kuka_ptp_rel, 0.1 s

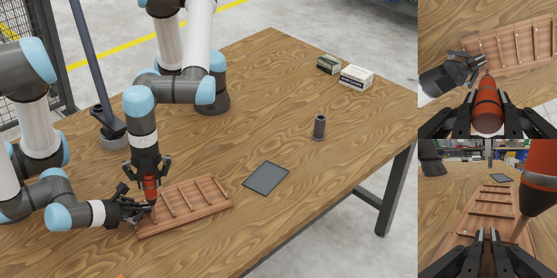R joints -12 22 155 166 26 77, 380 -128 42, 9 90 -43, 99 -10 0, 10. L joints 44 23 86 110 90 14, 427 -123 185, 1 -1 -100, 50 86 0, 37. Camera 1312 -627 1140, -60 49 -63, 65 76 -2

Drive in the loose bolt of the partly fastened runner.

R: GRIP(10.6)
L: GRIP(0.0)
